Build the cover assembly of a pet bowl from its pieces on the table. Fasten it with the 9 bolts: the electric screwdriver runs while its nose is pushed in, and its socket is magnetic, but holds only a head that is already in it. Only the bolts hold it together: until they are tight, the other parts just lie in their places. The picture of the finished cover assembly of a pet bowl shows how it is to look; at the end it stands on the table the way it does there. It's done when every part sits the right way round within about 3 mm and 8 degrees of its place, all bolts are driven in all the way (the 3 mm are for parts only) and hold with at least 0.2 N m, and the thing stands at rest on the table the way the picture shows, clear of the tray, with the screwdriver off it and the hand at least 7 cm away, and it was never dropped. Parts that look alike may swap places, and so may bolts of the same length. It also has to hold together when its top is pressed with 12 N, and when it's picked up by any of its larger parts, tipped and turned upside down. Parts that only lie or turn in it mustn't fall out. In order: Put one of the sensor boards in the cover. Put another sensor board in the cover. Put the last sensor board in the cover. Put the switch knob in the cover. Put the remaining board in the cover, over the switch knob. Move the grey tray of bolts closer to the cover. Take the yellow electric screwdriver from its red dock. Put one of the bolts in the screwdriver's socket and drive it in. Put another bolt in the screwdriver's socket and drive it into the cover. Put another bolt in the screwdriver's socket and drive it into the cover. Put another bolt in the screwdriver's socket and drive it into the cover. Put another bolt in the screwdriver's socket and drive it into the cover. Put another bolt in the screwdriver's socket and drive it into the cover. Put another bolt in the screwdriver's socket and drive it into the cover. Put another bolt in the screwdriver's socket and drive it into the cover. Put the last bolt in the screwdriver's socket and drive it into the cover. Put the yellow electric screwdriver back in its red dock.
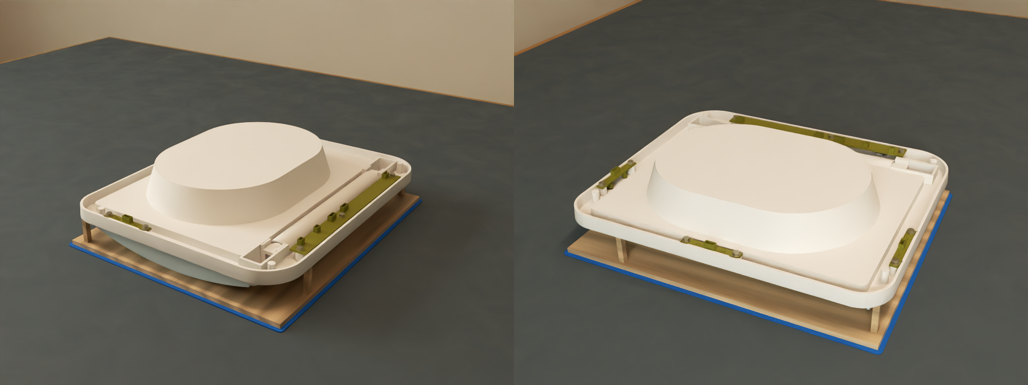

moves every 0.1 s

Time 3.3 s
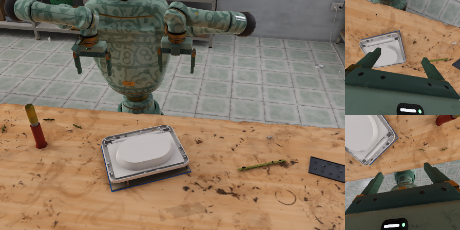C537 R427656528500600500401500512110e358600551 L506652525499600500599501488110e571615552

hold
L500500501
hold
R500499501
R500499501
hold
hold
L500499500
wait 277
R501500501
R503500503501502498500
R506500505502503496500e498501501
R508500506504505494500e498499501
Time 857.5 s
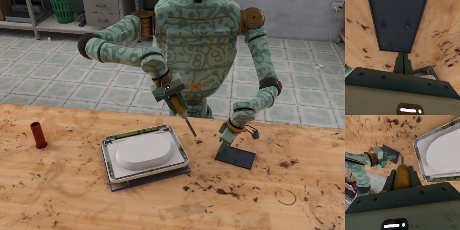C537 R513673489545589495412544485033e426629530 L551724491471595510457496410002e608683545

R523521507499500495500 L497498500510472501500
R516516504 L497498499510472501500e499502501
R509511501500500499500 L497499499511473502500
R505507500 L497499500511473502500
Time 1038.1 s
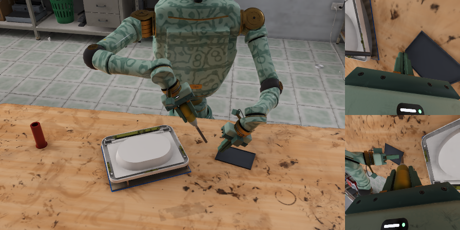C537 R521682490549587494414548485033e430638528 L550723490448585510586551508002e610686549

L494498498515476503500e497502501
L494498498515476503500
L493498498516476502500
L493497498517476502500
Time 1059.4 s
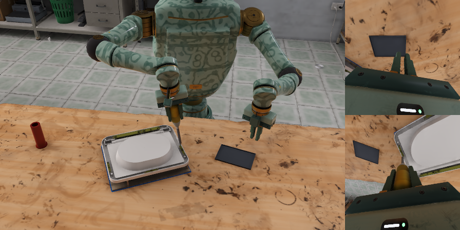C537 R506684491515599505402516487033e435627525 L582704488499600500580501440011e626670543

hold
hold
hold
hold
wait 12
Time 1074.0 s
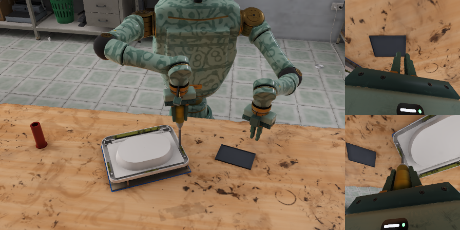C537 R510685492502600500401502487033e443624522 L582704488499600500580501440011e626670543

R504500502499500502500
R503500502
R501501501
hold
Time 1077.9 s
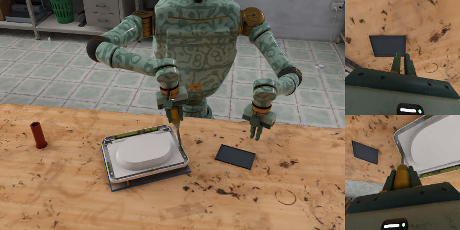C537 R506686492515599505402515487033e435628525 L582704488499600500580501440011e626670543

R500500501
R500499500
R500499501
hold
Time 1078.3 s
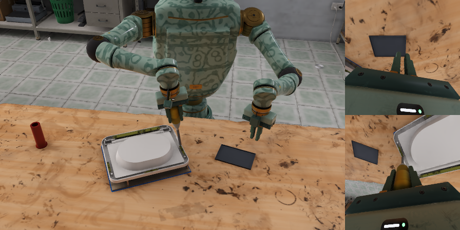C537 R506686492515599504402515487033e435628525 L582704488499600500580501440011e626670543

R500499501
hold
hold
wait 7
R499500501
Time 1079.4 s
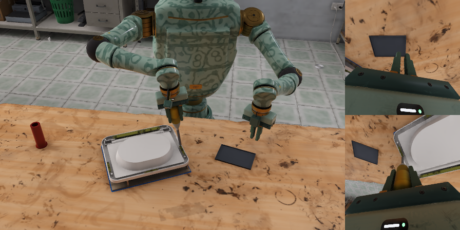C537 R506686492515599504402515487033e435628525 L582704488499600500580501440011e626670543

hold
R499499501
R499499500501500500500
R498499500
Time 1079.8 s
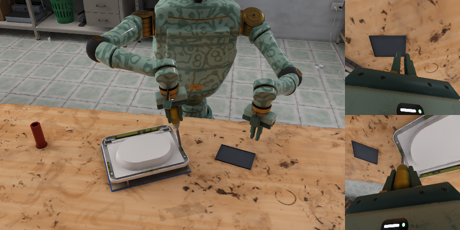C537 R506686492515599505402516487033e435628525 L582704488499600500580501440011e626670543

hold
hold
R499500501
hold
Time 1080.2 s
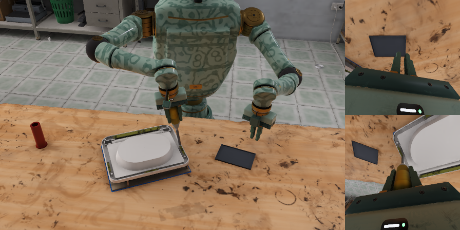C537 R506686492516599505402516487033e434628525 L582704488499600500580501440011e626670543

R500499501500500501500
R502498502499500502500
R504498502499500503500
R505498502499500504500
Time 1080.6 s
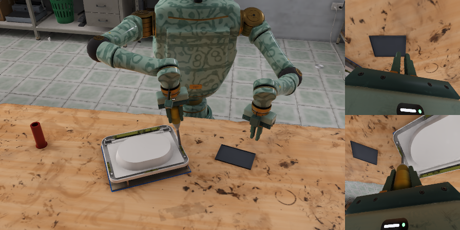C537 R507686492513599504402513487033e436628524 L582704488499600500580501440011e626670543

R505498502499500504500
R504498502499500504500
R504498502499500504500
R504498502499500504500
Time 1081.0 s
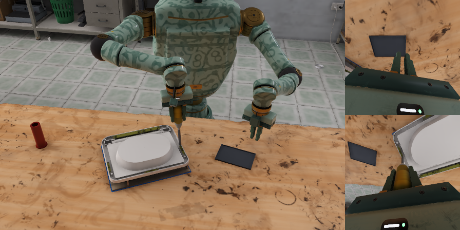C537 R509686493507600502401507487033e439626523 L582704488499600500580501440011e626670543

R504498503499499504500
R504498503499500504500
R504498502499500504500
R504499502500500503500
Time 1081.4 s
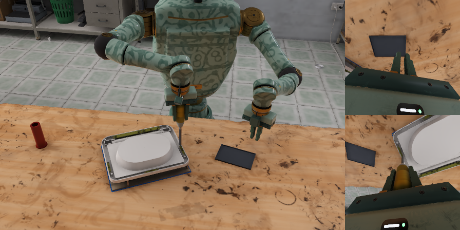C537 R511686493501600500401501486033e443624522 L582704488499600500580501440011e626670543

R503499501500500502500
R502499501
hold
R500499501
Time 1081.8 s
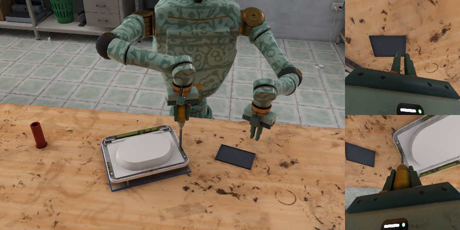C537 R511686493500600500401500486033e445623521 L582704488499600500580501440011e626670543

R500499501500500499500
hold
hold
hold
hold
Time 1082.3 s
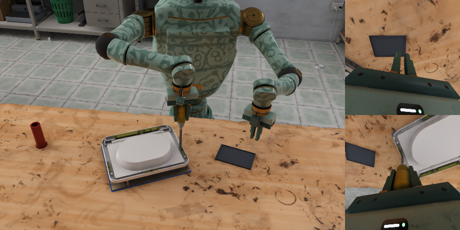C537 R511686493500600500401500486033e445623521 L582704488499600500580501440011e626670543

hold
hold
R500499501
R500500501
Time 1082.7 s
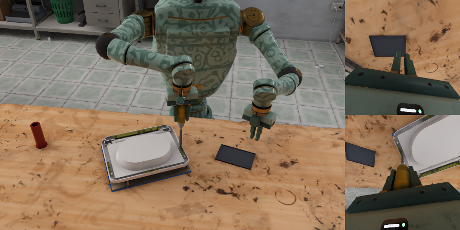C537 R511686493500600500401500486033e445623521 L582704488499600500580501440011e626670543

R501501501
R501502501
R500502501
R500503501
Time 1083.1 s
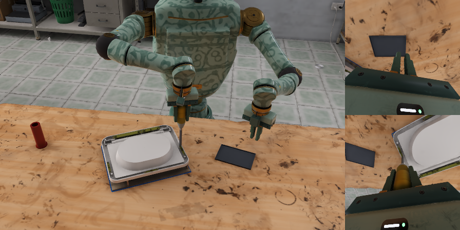C537 R511687493500600500401500486033e445624521 L582704488499600500580501440011e626670543

R500505501
R500505500
hold
R501504501
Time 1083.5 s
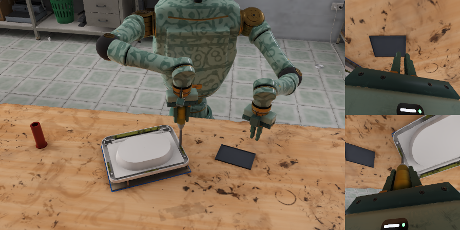C537 R511687493500600500401500486033e445624521 L582704488499600500580501440011e626670543

hold
R501504502
hold
R500503502
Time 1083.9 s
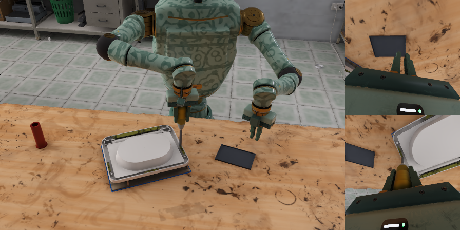C537 R511688493499600499401499486033e445624521 L582704488499600500580501440011e626670543

R499503502
R499504501
hold
hold
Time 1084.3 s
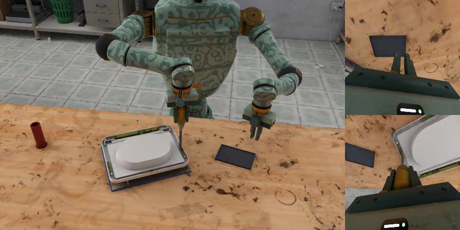C537 R511688493500600499401500486033e445625521 L582704488499600500580501440011e626670543

hold
R501504501
hold
hold
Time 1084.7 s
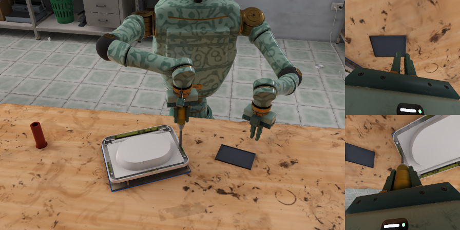C537 R511688493500600499401500486033e445625521 L582704488499600500580500440011e626670543

hold
R500504501
hold
hold
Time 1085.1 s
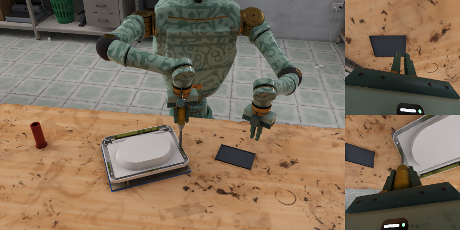C537 R511688493500600499401500486033e445625521 L582704488499600500580500440011e626670543

R501504502
hold
hold
hold
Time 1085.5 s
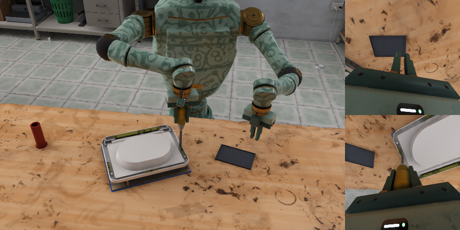C537 R511688493499600499401499486033e445625521 L582704488499600500580501440011e626670543

hold
hold
hold
hold
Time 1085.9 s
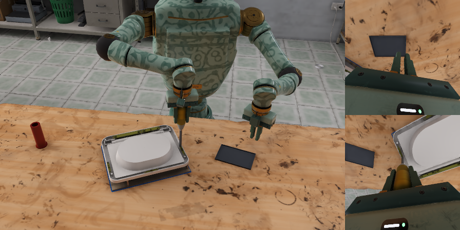C537 R511688493499600499401499486033e445625521 L582704488499600500580501440011e626670543

R500503501
R500501501
R500499501
R500498502
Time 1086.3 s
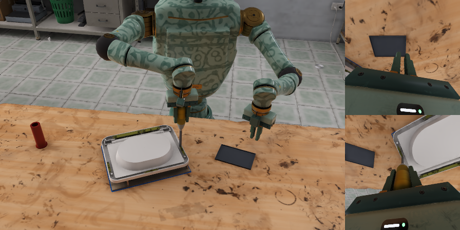C537 R511688493500600499401500486033e445624521 L582704488499600500580501440011e626670543

R500498502
hold
hold
hold
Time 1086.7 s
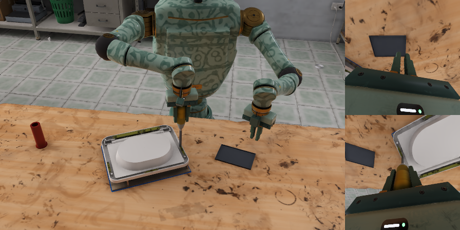C537 R511688493500600499401500486033e444624521 L582704488499600500580501440011e626670543

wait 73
R501497501
R501495501
R501492501
R500489501
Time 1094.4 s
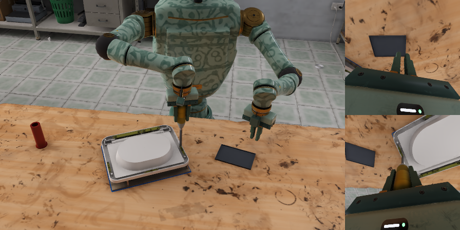C537 R512686494500600500401500486033e445623521 L582704488499600500580501440011e626670543

R497488500
R492486497
R484483493
R475479489
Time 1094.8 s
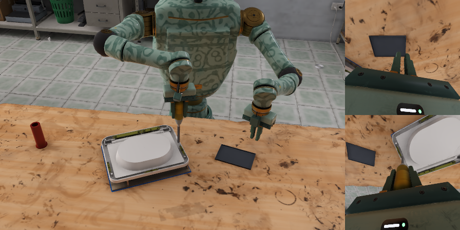C537 R508681492501600500401501486033e442620523 L583704488499600500580501440011e626670543

R466475487
R460475487
R457476488
R455479490
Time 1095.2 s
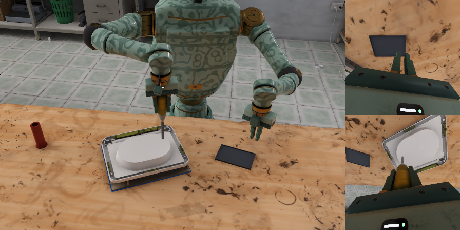C537 R494672487501600500401501486033e432616528 L582704488499600500580501440011e626670543

R453480493
R452482495
R451483498
R450484499
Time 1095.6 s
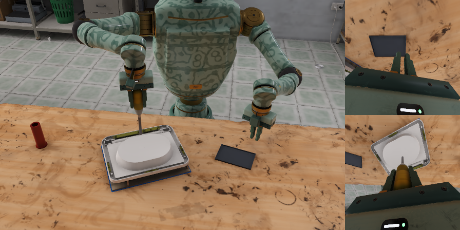C537 R473664484501600500401501486033e420615536 L582704488499600500580501440011e626670543

R450486499
R451487499
R451488501
R451489504
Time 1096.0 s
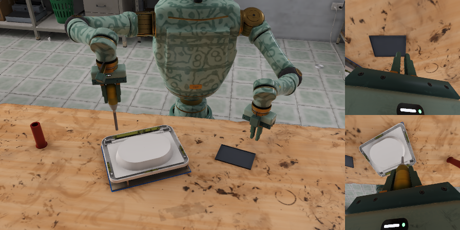C537 R451658483501600500401501486033e412615544 L582704488499600500580501440011e626670543

R451490505
R451491505
R450493506
R449495508
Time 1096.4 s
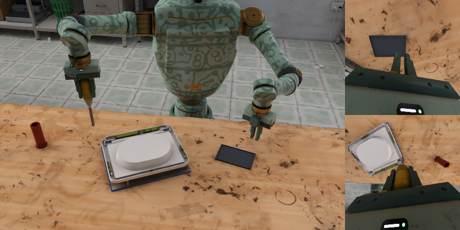C537 R429654485501600500401501486033e405617552 L582704488499600500580501440011e626670543

R449496510
R448497512
R449499514
R450502516
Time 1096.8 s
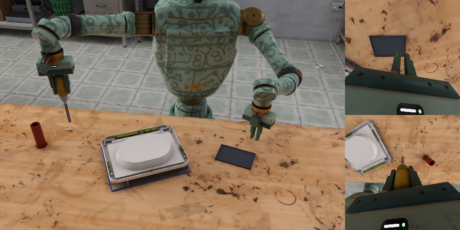C537 R404653490501600500401501486033e401619559 L582704488499600500580501440011e626670543

R451504517
R452505517
R453506518
R455508520
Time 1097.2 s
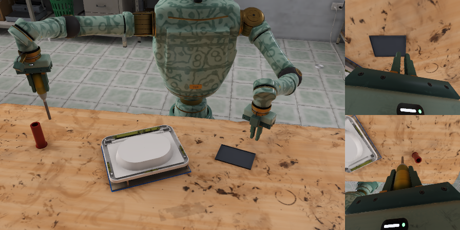C537 R382656498501600500401501486033e398622564 L582704488499600500580501440011e626670543

R457510522
R461513523
R469516519
R479516513
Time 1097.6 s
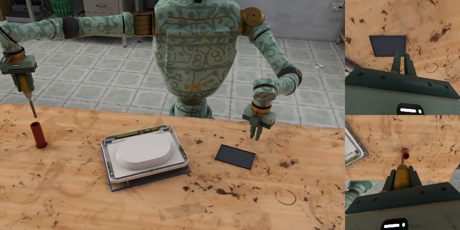C537 R367661506501600501401501486033e396625569 L582704488499600500580501440011e626670543

R490511506
R497506502
hold
hold
